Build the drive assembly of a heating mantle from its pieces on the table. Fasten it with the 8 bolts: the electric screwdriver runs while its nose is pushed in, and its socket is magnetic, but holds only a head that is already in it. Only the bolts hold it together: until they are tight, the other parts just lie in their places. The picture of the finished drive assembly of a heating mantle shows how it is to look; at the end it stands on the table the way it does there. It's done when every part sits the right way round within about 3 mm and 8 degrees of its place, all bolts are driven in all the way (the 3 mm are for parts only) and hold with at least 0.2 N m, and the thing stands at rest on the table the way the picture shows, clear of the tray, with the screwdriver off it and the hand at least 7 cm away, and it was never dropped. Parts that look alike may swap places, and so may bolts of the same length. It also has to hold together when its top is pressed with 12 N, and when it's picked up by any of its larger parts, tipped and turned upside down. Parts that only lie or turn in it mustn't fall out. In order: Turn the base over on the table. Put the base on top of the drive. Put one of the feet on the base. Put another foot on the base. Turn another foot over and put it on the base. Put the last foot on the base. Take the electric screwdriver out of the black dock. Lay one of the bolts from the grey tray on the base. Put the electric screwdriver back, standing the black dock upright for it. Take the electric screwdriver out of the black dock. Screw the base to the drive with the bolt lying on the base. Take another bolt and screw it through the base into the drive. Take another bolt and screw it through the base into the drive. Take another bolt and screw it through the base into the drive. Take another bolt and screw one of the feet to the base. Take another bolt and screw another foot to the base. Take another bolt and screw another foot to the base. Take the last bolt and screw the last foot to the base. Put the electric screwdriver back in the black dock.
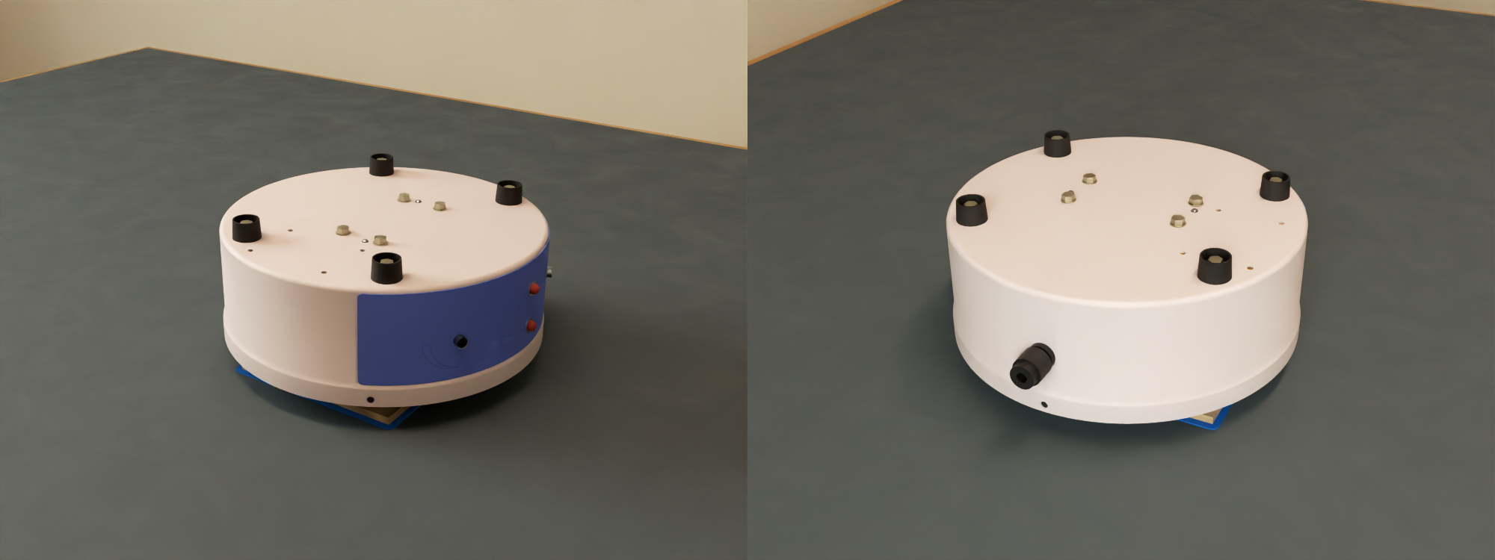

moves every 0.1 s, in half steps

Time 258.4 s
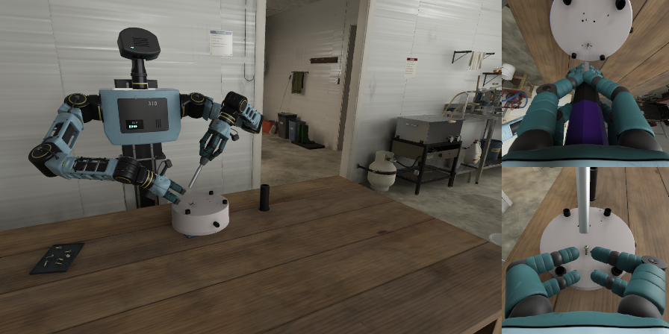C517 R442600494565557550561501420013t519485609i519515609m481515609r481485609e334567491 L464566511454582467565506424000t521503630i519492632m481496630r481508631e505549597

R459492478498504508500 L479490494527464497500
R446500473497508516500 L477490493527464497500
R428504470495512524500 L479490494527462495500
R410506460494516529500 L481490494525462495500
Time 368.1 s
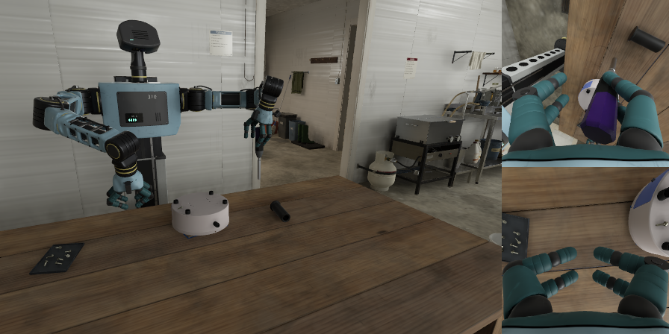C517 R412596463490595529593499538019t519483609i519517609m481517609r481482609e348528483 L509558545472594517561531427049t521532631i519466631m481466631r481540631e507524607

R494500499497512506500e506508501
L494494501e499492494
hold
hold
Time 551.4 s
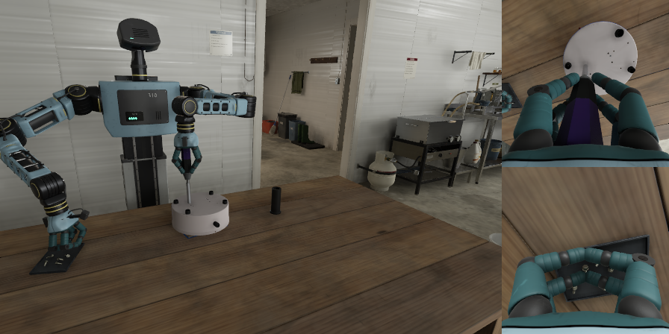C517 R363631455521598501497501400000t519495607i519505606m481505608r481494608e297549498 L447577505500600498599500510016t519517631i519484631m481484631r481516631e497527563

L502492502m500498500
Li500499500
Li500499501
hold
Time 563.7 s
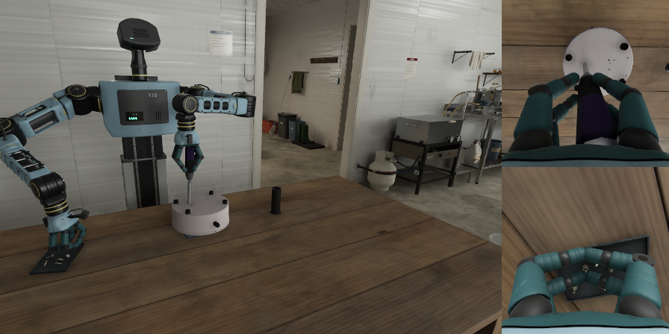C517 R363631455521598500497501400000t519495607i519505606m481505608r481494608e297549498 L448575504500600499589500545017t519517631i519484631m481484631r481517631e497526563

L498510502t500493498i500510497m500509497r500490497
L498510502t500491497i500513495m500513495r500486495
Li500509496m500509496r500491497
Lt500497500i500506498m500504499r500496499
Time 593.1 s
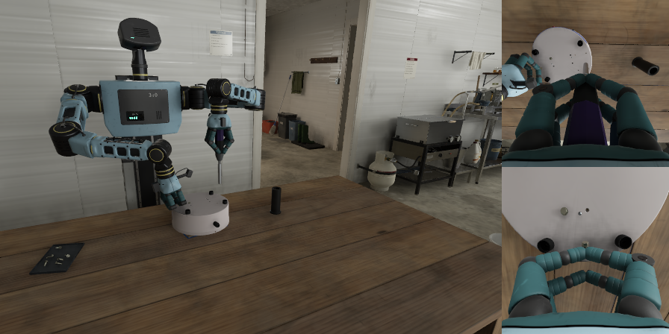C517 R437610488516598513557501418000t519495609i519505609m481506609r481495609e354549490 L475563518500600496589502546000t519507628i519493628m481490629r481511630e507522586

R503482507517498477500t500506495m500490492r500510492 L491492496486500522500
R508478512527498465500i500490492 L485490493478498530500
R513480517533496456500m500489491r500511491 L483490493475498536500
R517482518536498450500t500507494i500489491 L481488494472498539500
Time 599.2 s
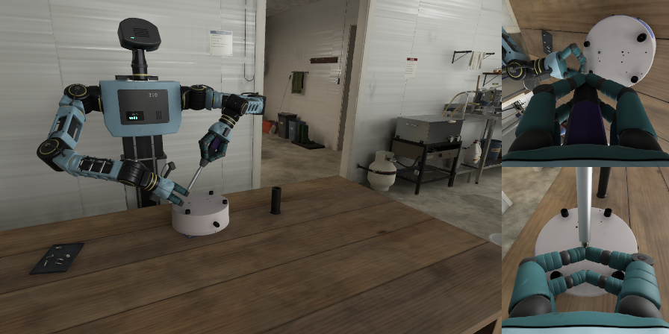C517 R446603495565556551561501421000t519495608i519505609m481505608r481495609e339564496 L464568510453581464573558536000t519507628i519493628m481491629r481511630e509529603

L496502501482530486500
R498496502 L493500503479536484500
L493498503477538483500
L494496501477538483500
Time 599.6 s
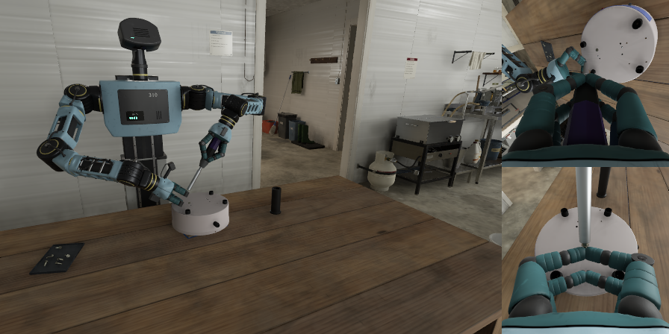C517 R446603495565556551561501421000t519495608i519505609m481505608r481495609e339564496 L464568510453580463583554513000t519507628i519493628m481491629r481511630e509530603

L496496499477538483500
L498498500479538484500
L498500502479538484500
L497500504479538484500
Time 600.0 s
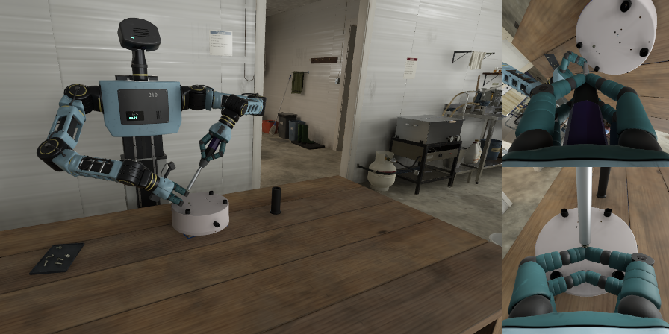C517 R446603495565556551561501421000t519495608i519505609m481505608r481495609e339564496 L464568510453580463588546486000t519507628i519493628m481491629r481511630e509530603

L497500504479538484500
L497498504479538484500
L495498503479538484500
L495498503479538482500
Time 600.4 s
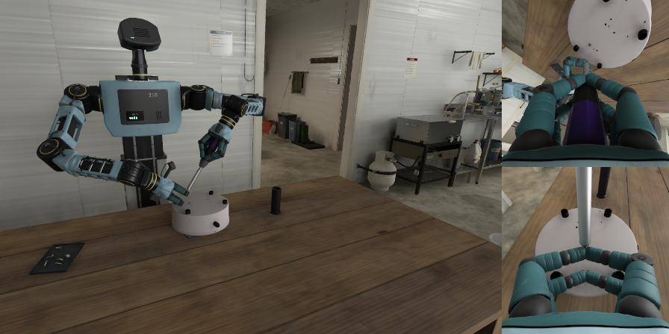C517 R446603496565556551561501421000t519495608i519505609m481505608r481495609e339564496 L464569510452580464586535463000t519507628i519493628m481491629r481511630e509530603

L496496501477538481500t499489495
L498496502479538484500
L498498502479538484500
L498500502479538484500
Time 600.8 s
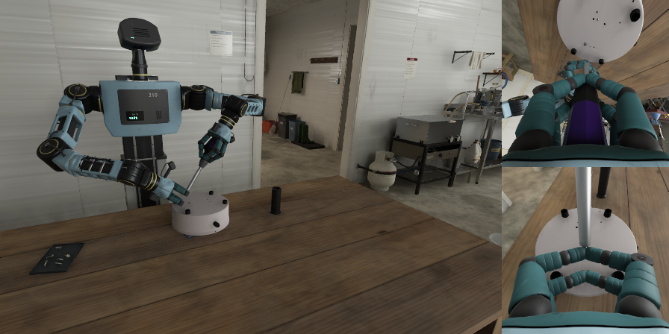C517 R446603495565556551561500421000t519495608i519505608m481505608r481495609e339564496 L464569510452580464578520440000t519507628i519493628m481491629r481511630e508531603

L498500502479538484500
L496500501479538484500
L496500501482530486500
L496500501489518492500
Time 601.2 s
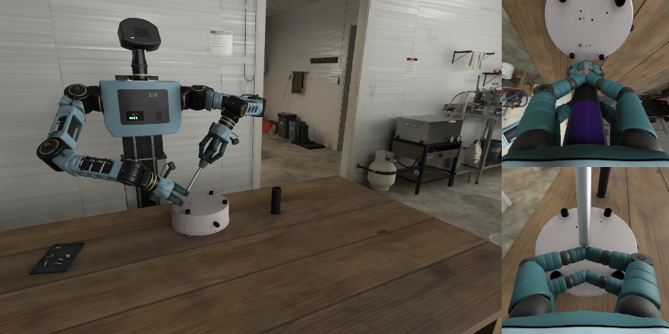C517 R446603495565556551561501421000t519495608i519505608m481505608r481495609e339564496 L464569510452580464563503422000t519507628i519493628m481491629r481511630e508531603

Lr500476487
hold
hold
hold
hold
hold
hold
hold
hold
L496498501
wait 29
Rt500507494i500488490m500488490r500512490
Rt500503498i500496497m500496497r500504497
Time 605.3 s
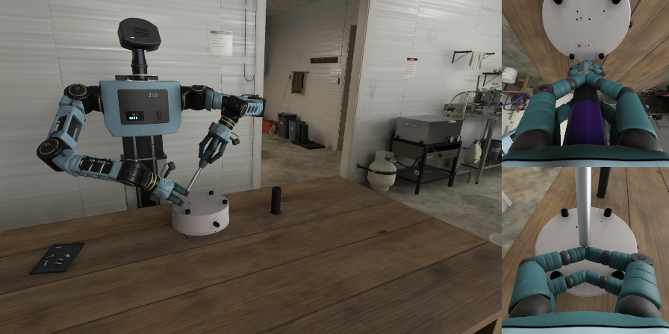C517 R446603495565556551561501421000t519495608i519505608m481505608r481495609e339564496 L464569510452580464559499419000t519507628i519493628m481491629r481510630e508531603

Rt500499500i500501500m500501500r500499500
Rt500497500i500503500m500503500r500497500
R498500502t500494500i500506500m500505500r500495500 Lm500522488
Rt500490500i500510500m500508499r500492499
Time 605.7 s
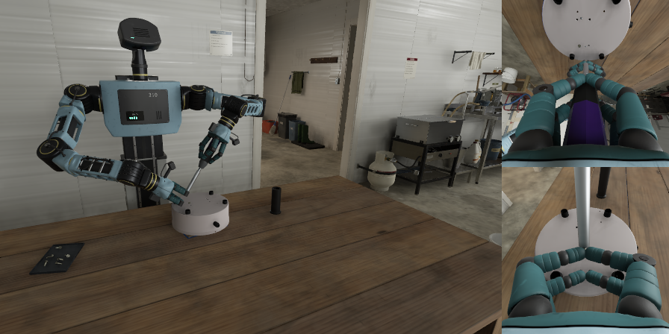C517 R446603495565556551561501421000t519492608i519508609m481508609r481492609e339564496 L464569510452580464559499419000t519507628i519493628m481491629r481510630e508531603

Rt500491500m500507500r500493500
Rt500495500i500505500
R496498501t500499500 L499496504
R493494497 L505488507502498498500
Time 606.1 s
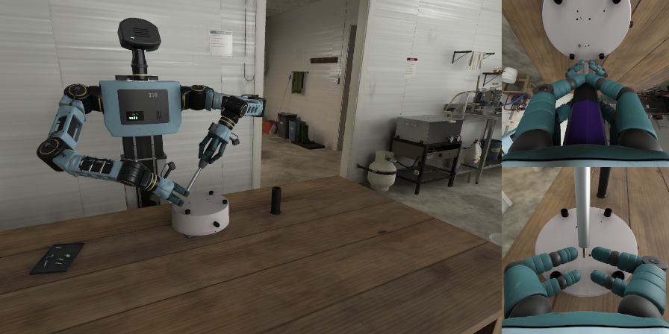C517 R446603495565556551561501421015t519484609i519515609m481515609r481486609e339564496 L464569510452580464559499419000t519507628i519493628m481491629r481510630e508531603

R487488493 L510478512506494499500
R480480488 L508474510515484497500
R475476483 L504476503524476494500
R467480479497502504500 L498482498528470493500
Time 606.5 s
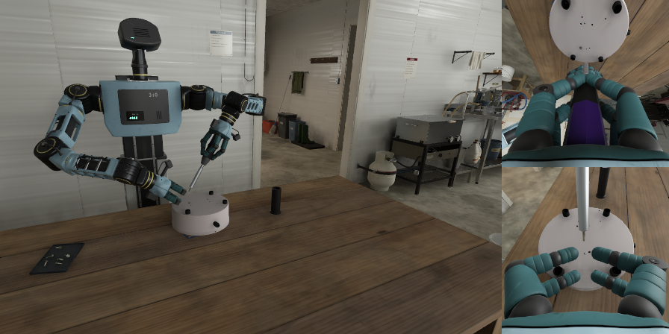C517 R443601494565556551561501421015t519484609i519515609m481515609r481485609e336563495 L466566512456583467565505424000t519507628i519493628m481491629r481510630e509530602

R458490477497502507500 L498488498528466493500
R438498472493502513500 L498492498528464493500r500476487
R419500466493504517500 L498492498526464491500
R406502459490506520500 L496490497526466491500
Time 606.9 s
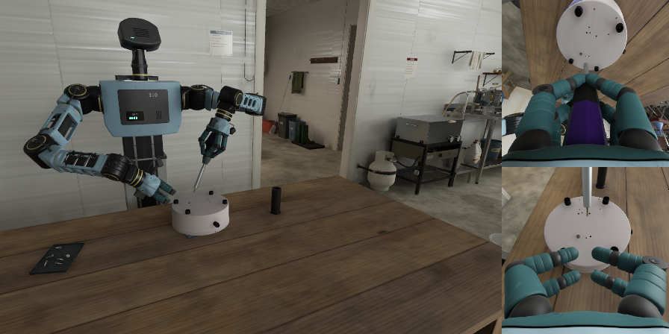C517 R433600488562562547559502419015t519484609i519515609m481515609r481485609e329560493 L466565511465590474580514441000t519507628i519493628m481491629r481510630e508529596

R397506455490506522500 L494492497524464490500
R395508453487506524500 L494494497524464490500
R395512453489506526500 L496496497523462488500
R395514451487506526500 L498496498523462488500r500476487
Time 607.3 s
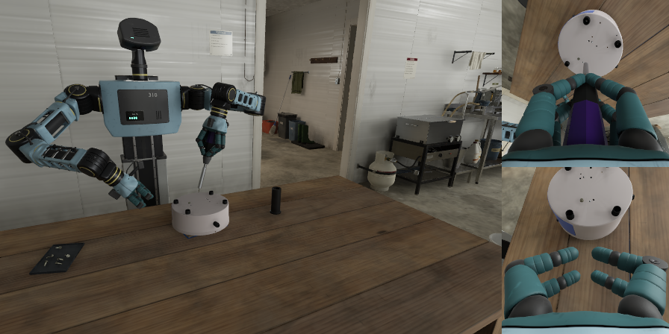C517 R415601480555574540555504417015t519484609i519515609m481515609r481485609e317555492 L466564511476595482591516463000t519507628i519493628m481491629r481510630e508528589

R394520449487506524500i500501501m500501500r500499500 L498496498521462488500
R394524447487506524500 L494498497519464487500i500520489
R396530449487506524500t500499501m500502500r500498500 L495500495517464485500
R400534450487508524500i500501500 L493504495518462483500
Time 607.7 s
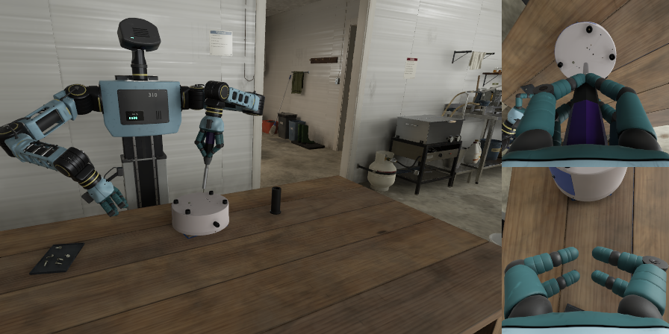C517 R396605470545584531551505414016t519484609i519516609m481516609r481484609e307551494 L466564510487599489598512487000t519507628i519493628m481491629r481510630e506527581

R401536452488508522500t500498501i500502500m500502500r500498500 L493506493516462483500
R401538452488508522500t500498500 L495512495513466486500
R399538454488508522500t500498500i500502500m500502500r500498500 L498520498510474490500
R397542455486508522500 L502528502505484493500
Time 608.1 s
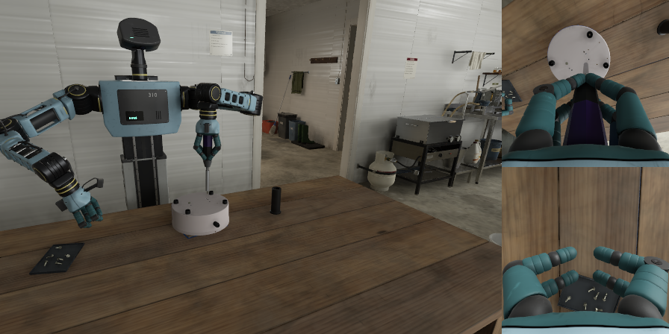C517 R379612461535591523546505411020t519482609i519518609m481518609r481482609e301548496 L465567509497600497600503509000t519507628i519494628m481492629r481510630e503527575

R399544456486508522500t500498500i500502500m500502500r500498500 L504530503503492496500
R403542457486508522500m500501500 L502520502
R408542458486506522500m500501500
R425548467488506518500 L500500502
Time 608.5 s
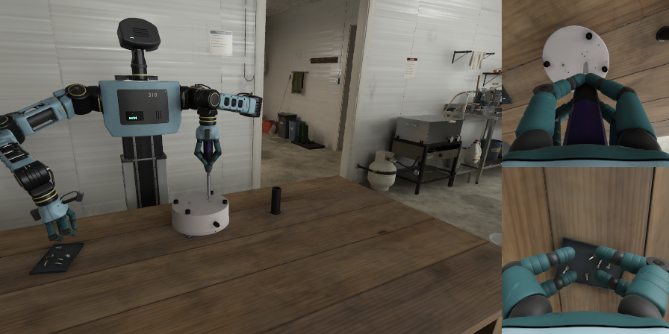C517 R361620453524596514541503409023t519480609i519519610m481520609r481481610e296546498 L466571509499600498599502512000t519507628i519494628m481492629r481510630e503528575

R445554479491504513500
R468552488495504507500
R485544495
R496528499
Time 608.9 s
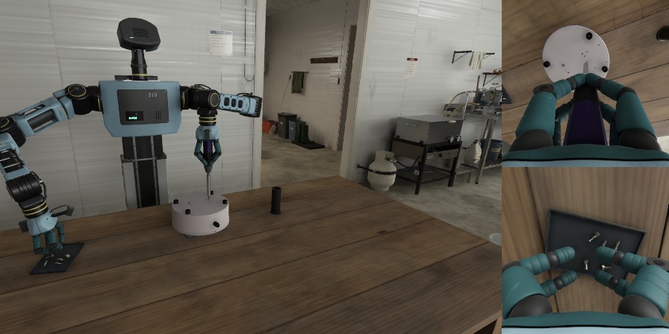C517 R353628449519598510539502408023t519480609i519520610m481520609r481480610e296548499 L465571509499600498599502512000t519507628i519494628m481492629r481510630e503528575

hold
hold
hold
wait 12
L501498504
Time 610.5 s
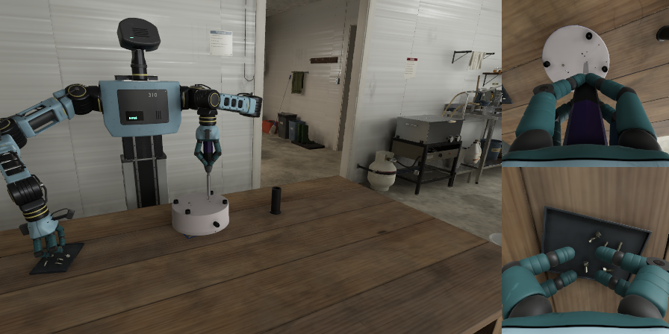C517 R353631449519598509539501408023t519480609i519520610m481520609r481480610e297549499 L466571509499600498599502512000t519507628i519494628m481492629r481510630e503528575

L503498505
L505502505
L503508505
L501512504
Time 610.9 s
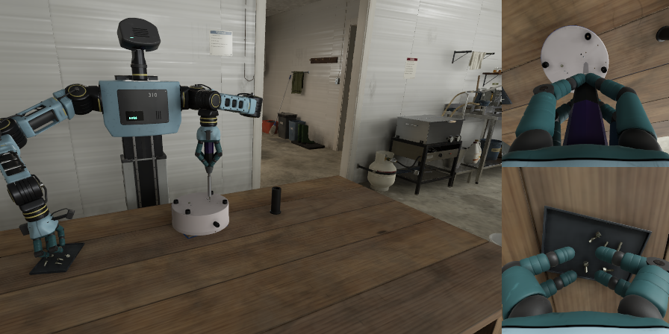C517 R353631449519598509539501408023t519480609i519520610m481520609r481480610e297549499 L466572509499600498599502512000t519507628i519494628m481492629r481510630e503528575

L500512502t499489495
L500510502
L500508502
hold
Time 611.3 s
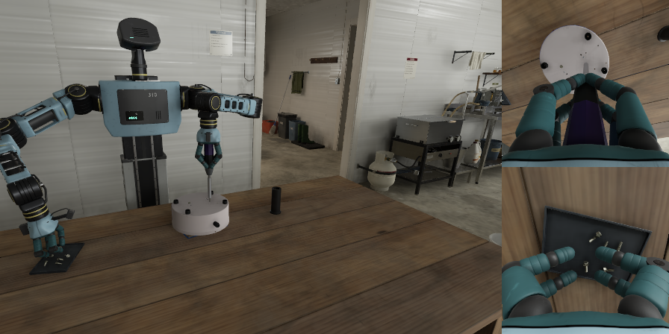C517 R353631449519598509539501408023t519480609i519520610m481520609r481480610e297549499 L466574509499600498599501512000t520506628i519494628m481492629r481510630e503529575

L500502502r500476487
L500500502
L500498502
hold
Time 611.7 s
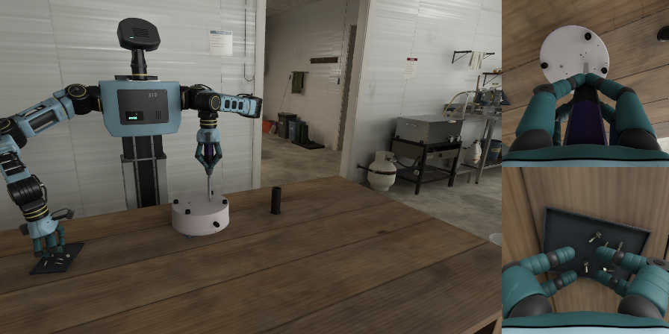C517 R353631449519598509539501408023t519480609i519520610m481520609r481480610e297549499 L466574509499600498599501512000t520506628i519493628m481492629r481510630e503529575

hold
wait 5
Le496522497
hold
hold
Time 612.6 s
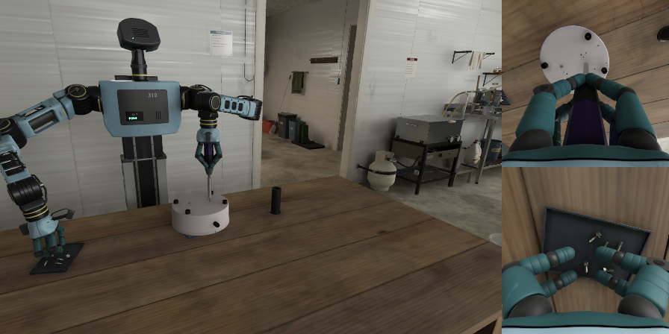C517 R353631449519598509539501408023t519480609i519520610m481520609r481480610e297549499 L466574509499600498599501512000t520506628i519493628m481492629r481510630e503531575

hold
L499500504
hold
L500498500
L500498498
hold
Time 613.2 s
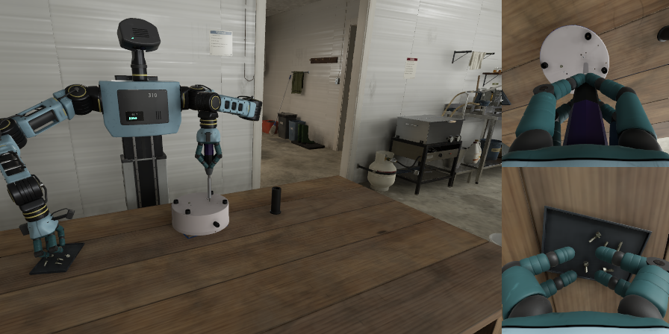C517 R353631449519598509539501408023t519480609i519520610m481520609r481480610e297549499 L466574509499600498599501512000t520506628i519493629m481492629r481510630e503532575

Lm500522488
L501498506
L500498512
hold
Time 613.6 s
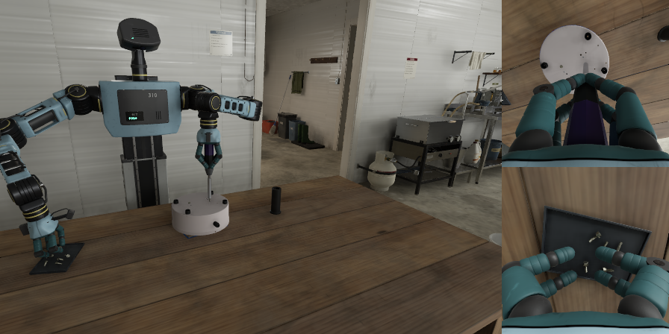C517 R353631449519598509539501408023t519480609i519520610m481520609r481480610e297549499 L466574509499600498599502512000t520506628i519493629m481492629r481510630e503532575

L499500506r500475486
L498500500
L497500493
L495500495
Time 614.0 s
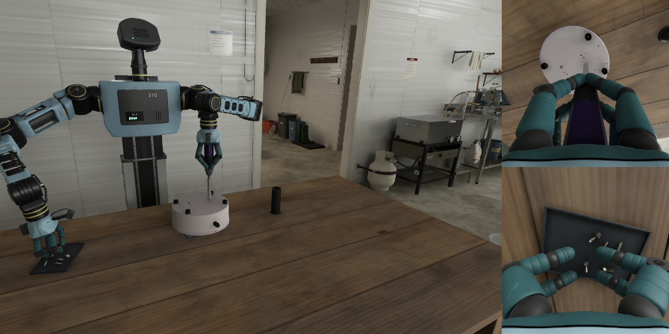C517 R353631449519598509539501408023t519480609i519520610m481520609r481480610e297549499 L466575509499600498599502512000t520506628i519493629m481492629r481510630e503532575

L498500498
L503500505
L508498510
L508498510
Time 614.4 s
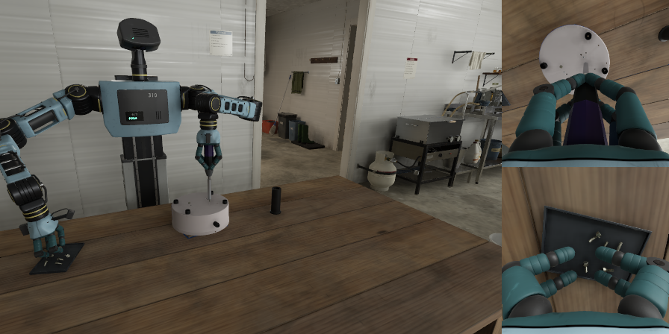C517 R353631449519598509539501408023t519480609i519520610m481520609r481480610e297549499 L466575509499600498599501512000t520506628i519493629m481492629r481510630e503532575

L503498507
L495500503
L488500500t499489494
L488500500
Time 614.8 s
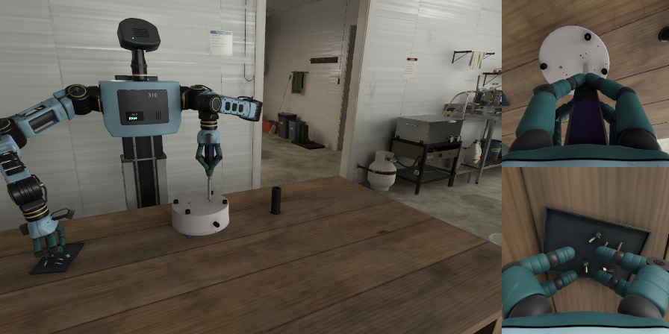C517 R353631449519598509539501408023t519480609i519520610m481520609r481480610e297549499 L466575509499600498599502512000t520506628i519493629m481492629r481510630e503532576

L494500501
L504500501
L512500500
L512498500
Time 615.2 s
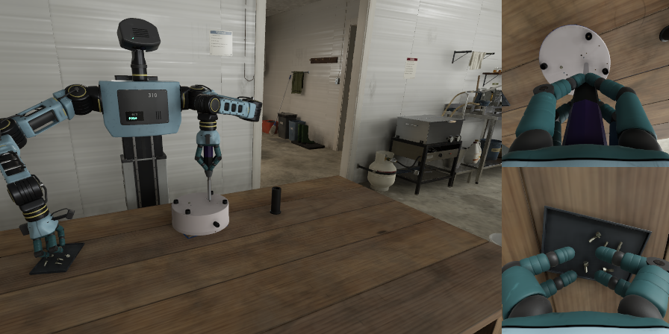C517 R353631449519598509539501408023t519480609i519520610m481520609r481480610e297549499 L466576509499600498599501512000t520506628i519493629m481492629r481510630e503532575

L506498501
L497498507
L489500512
L490500510
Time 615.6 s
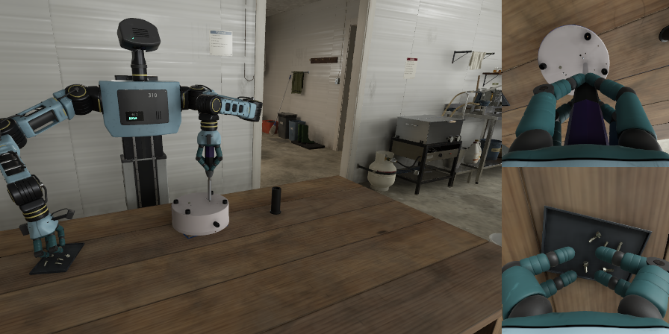C517 R353631449519598509539501408023t519480609i519520610m481520609r481480610e297549499 L467576509498600498599502512000t520506628i519493629m481492629r481510630e503533576

hold
L500500500
L505500497
hold
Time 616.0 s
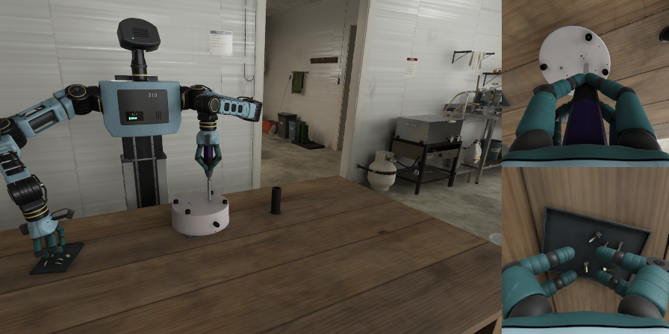C517 R353631449519598509539501408023t519480609i519520610m481520609r481480610e297549499 L466576509499600498599501512000t520506628i519493629m481492629r481510630e503533576

hold
hold
hold
hold
Le491540496
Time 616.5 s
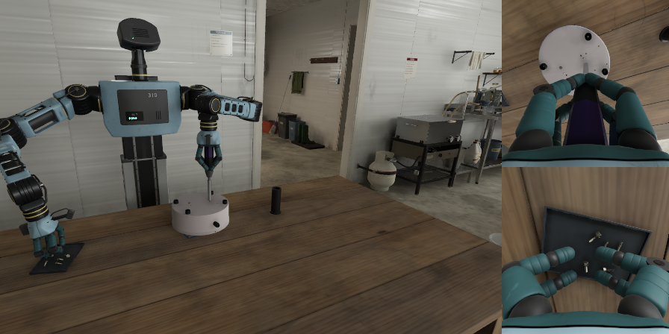C517 R353631449519598509539501408023t519480609i519520610m481520609r481480610e297549499 L466576509499600498599502512000t520506628i519493629m481492629r481510630e503533575

hold
hold
hold
hold
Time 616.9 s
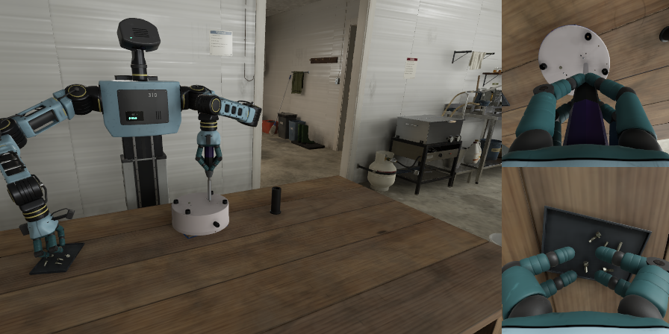C517 R353631449519598509539501408023t519480609i519520610m481520609r481480610e297549499 L466576509499600498599502512000t520506628i519493629m481492629r481510630e502538575

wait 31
L500502502
L500504502
hold
hold
hold
hold
hold
hold
R499504504500496502500t500505500i500495500m500495500r500506500 L500504502
R501512506500492502500 L500506502
